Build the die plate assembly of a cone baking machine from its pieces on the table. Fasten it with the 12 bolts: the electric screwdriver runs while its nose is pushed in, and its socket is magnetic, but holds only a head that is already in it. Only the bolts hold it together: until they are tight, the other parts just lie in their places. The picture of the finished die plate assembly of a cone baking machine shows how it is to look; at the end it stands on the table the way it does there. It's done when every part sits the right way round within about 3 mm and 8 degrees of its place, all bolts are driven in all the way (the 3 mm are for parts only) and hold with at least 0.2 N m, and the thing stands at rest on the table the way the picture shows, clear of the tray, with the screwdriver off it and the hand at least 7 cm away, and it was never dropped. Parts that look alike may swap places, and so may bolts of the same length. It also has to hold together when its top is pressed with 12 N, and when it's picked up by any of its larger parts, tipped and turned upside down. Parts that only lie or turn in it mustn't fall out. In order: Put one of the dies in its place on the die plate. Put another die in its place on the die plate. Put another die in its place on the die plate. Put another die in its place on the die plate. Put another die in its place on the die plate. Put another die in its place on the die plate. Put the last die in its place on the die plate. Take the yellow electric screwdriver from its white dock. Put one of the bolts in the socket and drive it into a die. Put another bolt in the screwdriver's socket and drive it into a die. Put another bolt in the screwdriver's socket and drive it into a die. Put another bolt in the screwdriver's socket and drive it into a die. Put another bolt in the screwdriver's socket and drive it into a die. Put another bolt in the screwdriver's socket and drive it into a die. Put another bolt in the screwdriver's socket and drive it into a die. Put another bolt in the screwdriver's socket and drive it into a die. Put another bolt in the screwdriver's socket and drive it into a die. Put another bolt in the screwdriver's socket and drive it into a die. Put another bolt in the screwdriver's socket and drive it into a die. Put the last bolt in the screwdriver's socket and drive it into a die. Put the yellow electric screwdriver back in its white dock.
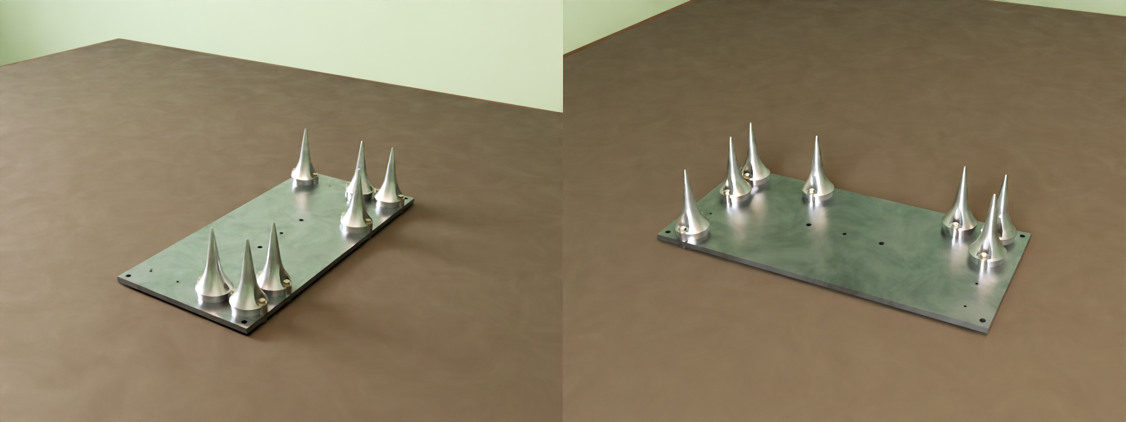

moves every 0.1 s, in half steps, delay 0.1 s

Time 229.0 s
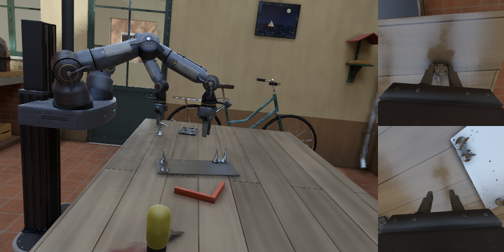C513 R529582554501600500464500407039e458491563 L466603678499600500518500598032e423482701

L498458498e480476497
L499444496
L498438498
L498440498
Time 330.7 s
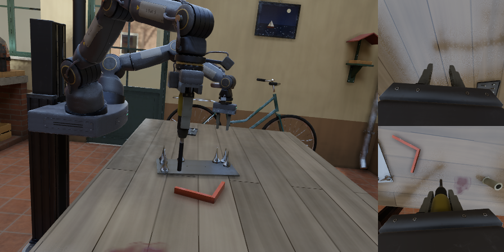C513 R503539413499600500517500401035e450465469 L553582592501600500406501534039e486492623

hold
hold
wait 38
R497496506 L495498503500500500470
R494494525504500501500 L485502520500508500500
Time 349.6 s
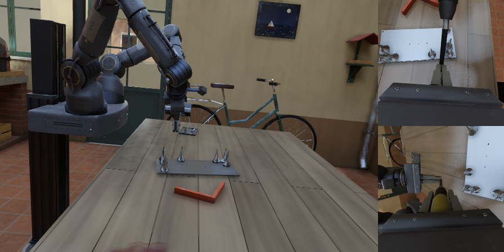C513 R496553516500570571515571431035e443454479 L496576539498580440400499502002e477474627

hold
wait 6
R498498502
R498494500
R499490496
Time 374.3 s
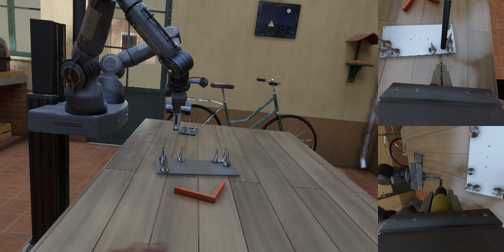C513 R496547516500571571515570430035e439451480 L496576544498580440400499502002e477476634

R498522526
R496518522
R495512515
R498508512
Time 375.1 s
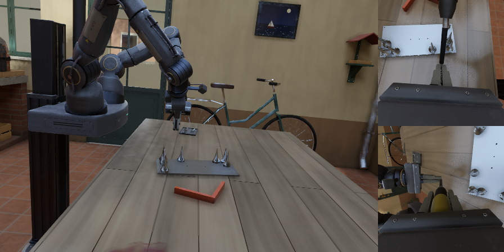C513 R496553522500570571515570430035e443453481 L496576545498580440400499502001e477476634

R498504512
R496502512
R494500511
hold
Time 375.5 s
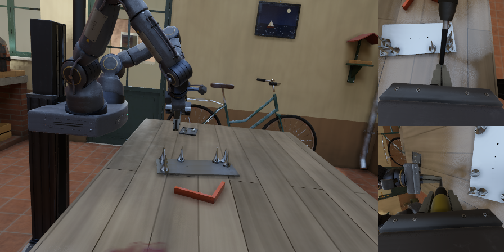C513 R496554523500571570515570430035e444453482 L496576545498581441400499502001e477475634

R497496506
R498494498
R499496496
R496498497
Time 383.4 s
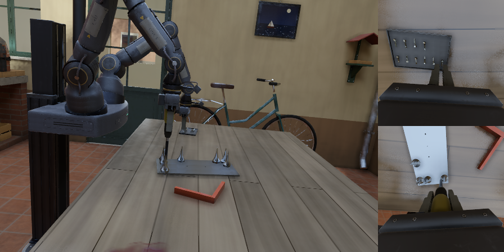C513 R490564496498600500513501401035e439446493 L504598638500600501487501401007e472468629

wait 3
R496504499 L498506500
R494512497 L496516499e511514494
R494514497 L496520499498502500500
R496510497 L498516502e511514492
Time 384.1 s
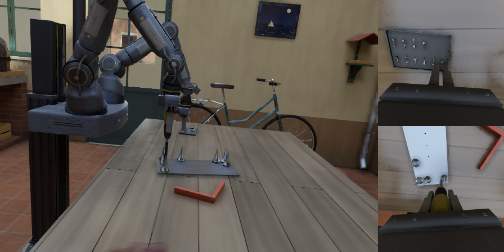C513 R490565495498600500513501401035e441447493 L504600638500600501487500401007e474470629

R498504500 L498508502500500500500
R498502500 L498504502
R498500502 L498504502
R497500504
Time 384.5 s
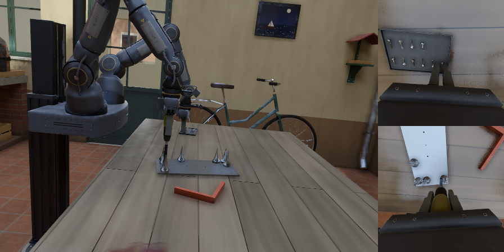C513 R490567495498600500513501401035e441447493 L504602638500600500487500401007e475471627

L498502500
R500500500 L498502500
R500502500 L498506500
R500502502 L500506500
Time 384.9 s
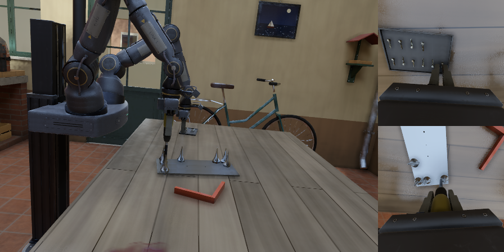C513 R490568495498600500513500401035e442448493 L504603638500600500487500401007e476472627

R498500502
L498500500
hold
hold
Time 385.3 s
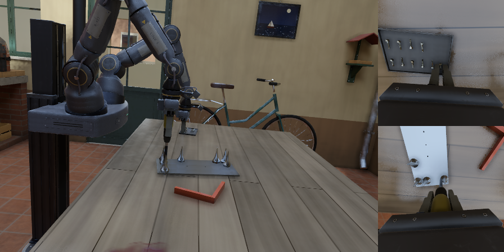C513 R490568495498600500513500401035e442448493 L504603638500600500487500401007e476472627

hold
hold
hold
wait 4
R498500500 L498500500500500500493
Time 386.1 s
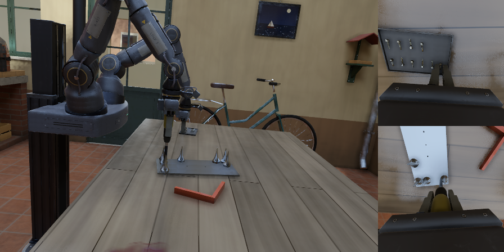C513 R490568495498600500513500401035e442448493 L504603638500600500487500401007e476472627

R498506500
R498512498
R498514500
R498514500
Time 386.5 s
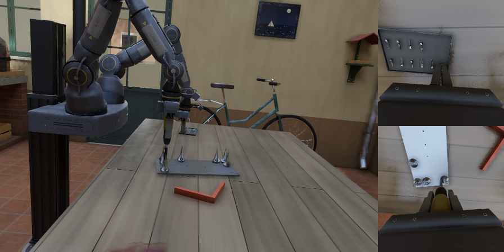C513 R490570495498600501514501401035e444449493 L504603638500600500487500401002e476472627

hold
R498508500
hold
R498508500
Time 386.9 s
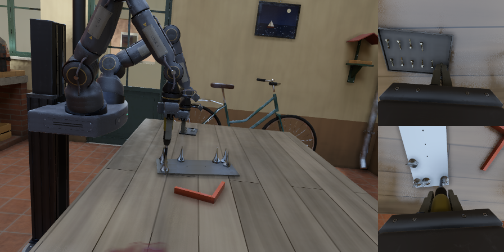C513 R490571495498600500514501401035e445449493 L504603638500600500487500401002e476472627

R498510500
hold
hold
R496510499
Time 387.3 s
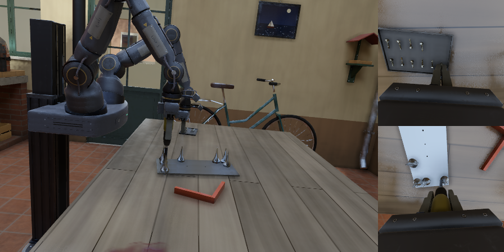C513 R490571495498600500514501401035e445449493 L504603638500600500487500401002e476472627

hold
L498492500
L498472498
L498450486498504500500
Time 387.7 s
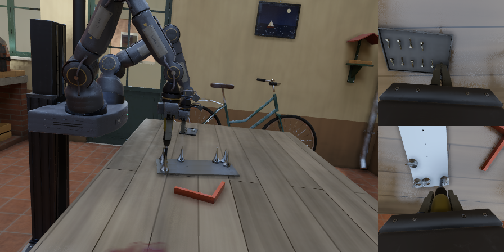C513 R490571495498600500514500401035e445449493 L504601638500600500487500401002e475471627

L495440457492516499500
L492444426486530500500
L489454405482542497500e467466513
L487464394477552494500
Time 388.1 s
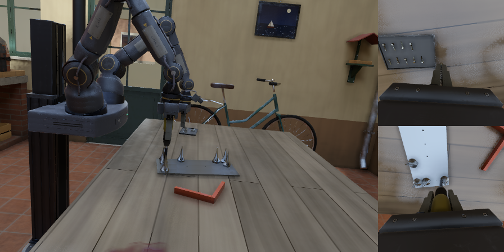C513 R490571495498600500514501401035e445449493 L503590625500600492468492405002e468462626

L484474390473560492500
R498508500 L486478388469564489500
L488478387468566485500
L490476389467566480500
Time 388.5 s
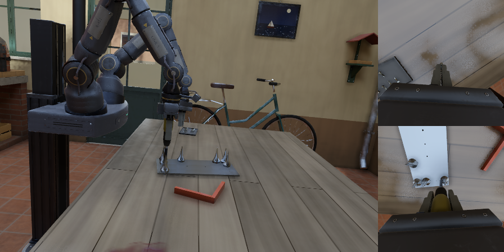C513 R490571495498600500514501401035e445449493 L500586602500596472430480432002e465461634

R496508499 L488474387465568476500
L486474388468564472500
R496508499 L486474390470556471500
L486476390472550473500
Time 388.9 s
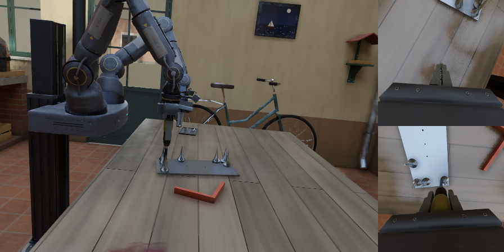C513 R490572495498600500514501401035e445449493 L498580578499588452404485475002e467465641

R498510500 L491480397476542476500e528542515
L493482406481532479500
L494482424486522486500
R496510499 L494484450491512490500
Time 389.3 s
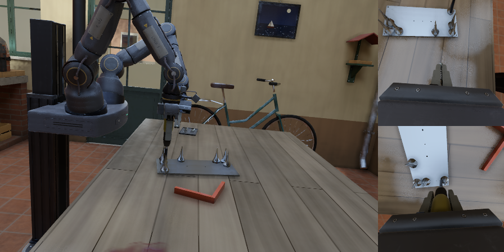C513 R490572495498600500514501401035e446449493 L496576559498580441400498500002e472471641

L496492475
R496510499
hold
hold
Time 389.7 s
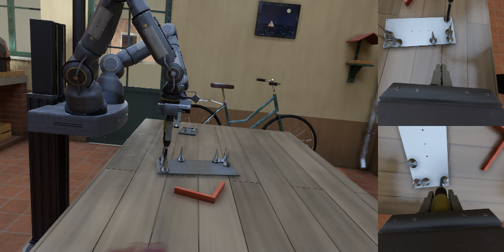C513 R490572495498600500514501401035e446449493 L496576556498579439400500503002e473472640

R496510499
hold
hold
hold
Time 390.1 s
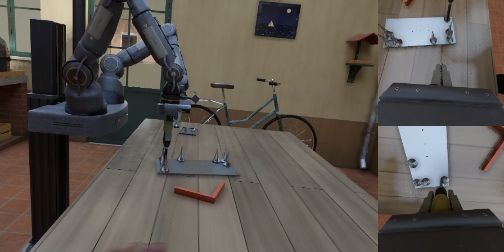C513 R490572495498600500514501401035e446449493 L496576556498579439400500503002e473472640

hold
hold
hold
hold
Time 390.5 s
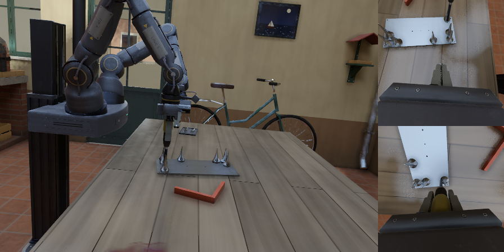C513 R490572495498600500514501401035e446449493 L496576556498579439400500502002e473472640

hold
R498508500
hold
hold
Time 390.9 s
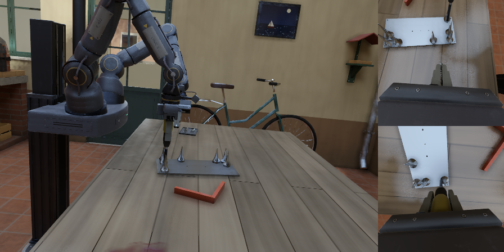C513 R490572495498600500514501401035e446450493 L496576556498579439400500502002e473472640

hold
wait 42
R496496499
R498472500500498498500
R498442500
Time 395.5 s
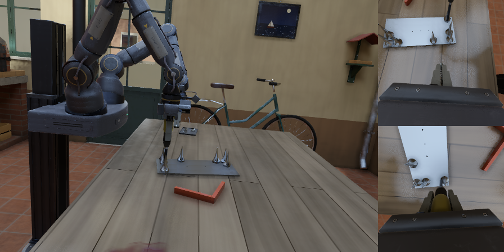C513 R490571495498600501514501401035e444449493 L496576556498579439400500502002e473472640

R500408498502498498500
R501390496510500500500
R502392498522500500500
R504410513533500499500
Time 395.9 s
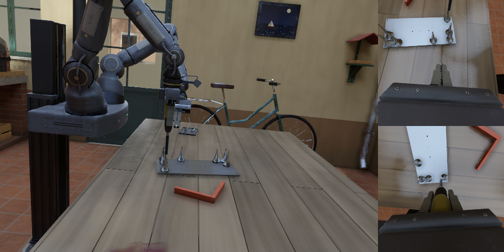C513 R490553495499600505514505401035e429443490 L496576556498579439400500503002e472472640

R508440536541500499500
R511472555547500500500
R512488563551500500500
R514492565551500498500
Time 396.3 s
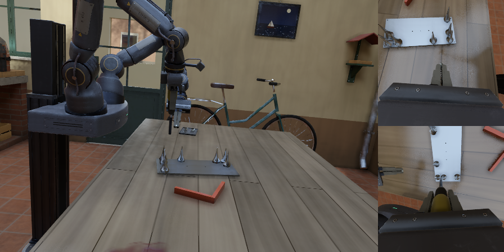C513 R492542503499594535515534407035e428444486 L496576556498579439400500502002e472472640

R511496567549502498500
R509500570543502497500
R504506576535500498500
R502514575527500498500
